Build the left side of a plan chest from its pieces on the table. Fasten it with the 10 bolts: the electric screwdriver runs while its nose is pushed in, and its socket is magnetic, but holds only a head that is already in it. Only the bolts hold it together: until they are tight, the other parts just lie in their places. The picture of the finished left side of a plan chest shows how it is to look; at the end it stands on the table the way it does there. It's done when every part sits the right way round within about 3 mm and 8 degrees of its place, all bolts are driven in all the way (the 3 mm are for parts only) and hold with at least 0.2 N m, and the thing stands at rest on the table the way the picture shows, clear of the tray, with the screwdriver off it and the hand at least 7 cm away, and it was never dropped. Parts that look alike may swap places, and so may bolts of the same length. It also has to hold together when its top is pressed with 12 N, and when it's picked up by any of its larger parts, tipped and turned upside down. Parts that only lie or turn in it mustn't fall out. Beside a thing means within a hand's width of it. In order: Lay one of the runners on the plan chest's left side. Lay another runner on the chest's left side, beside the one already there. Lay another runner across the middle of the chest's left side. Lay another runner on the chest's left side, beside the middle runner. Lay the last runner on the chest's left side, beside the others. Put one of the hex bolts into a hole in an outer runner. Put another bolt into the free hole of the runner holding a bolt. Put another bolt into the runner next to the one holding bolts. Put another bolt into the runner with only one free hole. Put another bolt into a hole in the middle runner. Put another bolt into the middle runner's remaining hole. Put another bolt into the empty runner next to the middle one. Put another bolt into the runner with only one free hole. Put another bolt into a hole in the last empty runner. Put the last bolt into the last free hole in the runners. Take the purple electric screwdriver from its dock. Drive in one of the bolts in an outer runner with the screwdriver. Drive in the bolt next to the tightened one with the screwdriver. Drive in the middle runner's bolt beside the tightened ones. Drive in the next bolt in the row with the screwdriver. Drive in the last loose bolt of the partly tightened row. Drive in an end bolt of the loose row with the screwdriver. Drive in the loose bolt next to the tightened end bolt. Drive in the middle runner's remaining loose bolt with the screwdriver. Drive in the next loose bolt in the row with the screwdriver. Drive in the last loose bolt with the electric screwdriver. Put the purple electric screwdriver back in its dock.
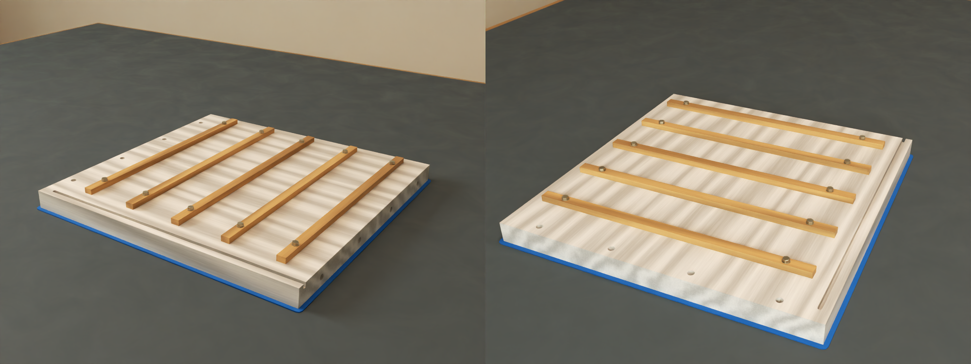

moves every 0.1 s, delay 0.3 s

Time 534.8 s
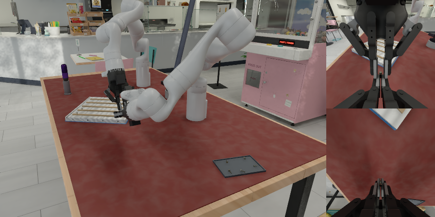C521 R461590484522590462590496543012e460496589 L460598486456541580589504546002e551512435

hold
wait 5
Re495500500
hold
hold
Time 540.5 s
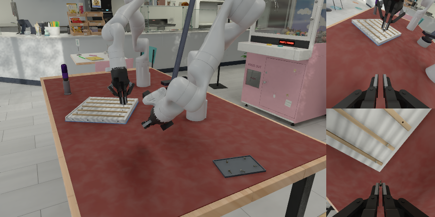C521 R457596517516595474590497543006e462477603 L490601468465561571576473560010e558495445

R497515537505500503500 L543503483494488479500
R497514528 L543503483493488480500
R498512516 L542504482493487481500
R498509506501500500500 L540503481492487481500
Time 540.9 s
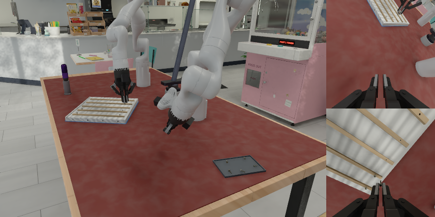C521 R455603540511598484590497543006e465471610 L510603460477576560550456575010e555482454

R499504500 L541504482492486481500
R500502500 L541502482491486482500
L543503480490486482500
L542502479489486483500
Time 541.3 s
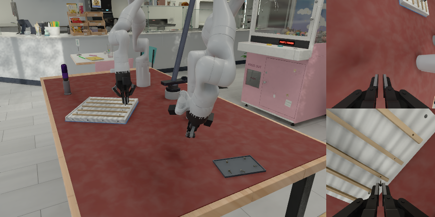C521 R455607545510598485590497543006e464472610 L526605453487586550524454585010e553477459

R500500500 L542503480489485484500
L541503480489485484500
L539504480488484485500
L540505481487484486500
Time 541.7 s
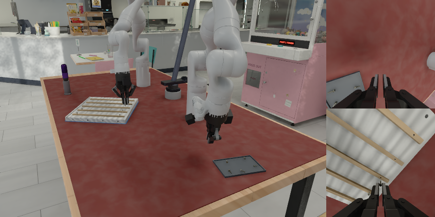C521 R455607545510598486590497543006e465472609 L546607443503594535490465593010e550472464

L542507482487486487500
L542509481488487488500
L537511483492491492500
L530514488496496496500
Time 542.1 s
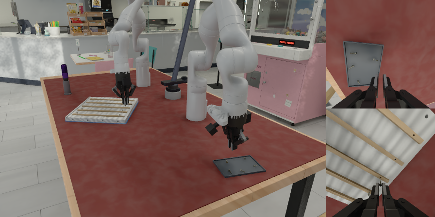C521 R455607545510598486590497543006e465472609 L561609435515596523465484592010e547470465

L518514494498499498500
L507511498
L500507499499500500500
hold
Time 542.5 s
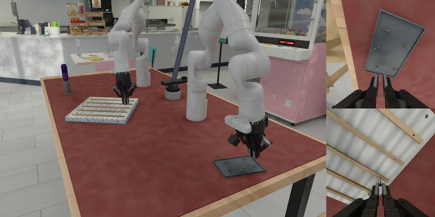C521 R455607545510598486590497543006e465472609 L578615428524596514451499587010e548474461

hold
hold
hold
hold
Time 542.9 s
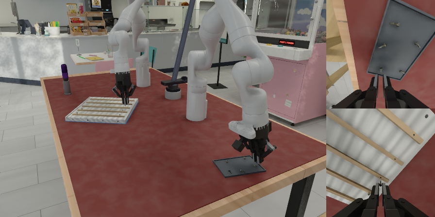C521 R455607545510598486590497543006e465472609 L579617428524596513451500587010e548475460

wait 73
R499501501498500500500 L500501501500502500500
R499501502497500500500 L500503502500503499500
R499501503497500499500 L500504502500504499500
R499501502497500499500 L500505501
R499502502 L501505501500502500500
